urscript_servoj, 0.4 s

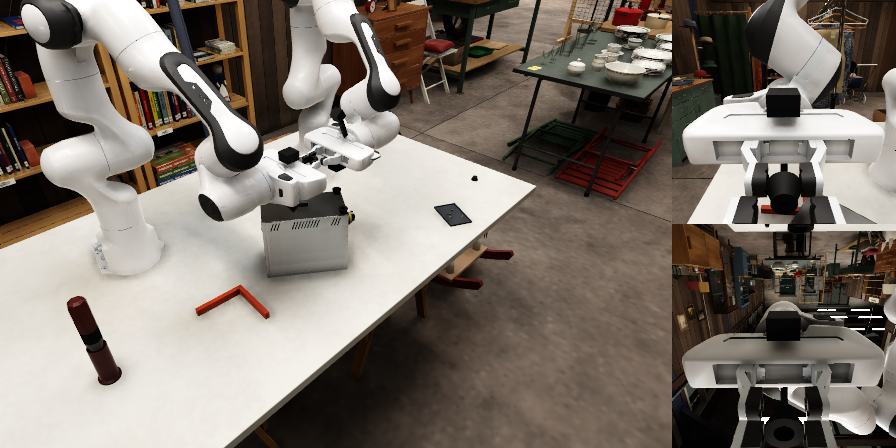R joints -6 -4 28 146 108 79 36, 449 -19 331, 0 100 0, -100 0 0, 24. L joints -12 -4 34 146 109 78 36, 449 14 329, 0 -100 0, -100 0 0, 32. Camera 1175 -676 847, -57 58 -58, 72 70 0
servoj([-0.1078, -0.0698, 0.4805, 2.5466, 1.8853, 1.3720, 0.6348]) # right
rq_move(179) # right
servoj([-0.2106, -0.0661, 0.5940, 2.5406, 1.8987, 1.3672, 0.6261]) # left
rq_move(153) # left

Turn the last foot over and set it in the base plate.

servoj([-0.1418, -0.0637, 0.4505, 2.4858, 1.6058, 1.3758, 0.7221]) # right
rq_move(187) # right
servoj([-0.2580, -0.1059, 0.5318, 2.5803, 1.7988, 1.4172, 0.6492]) # left
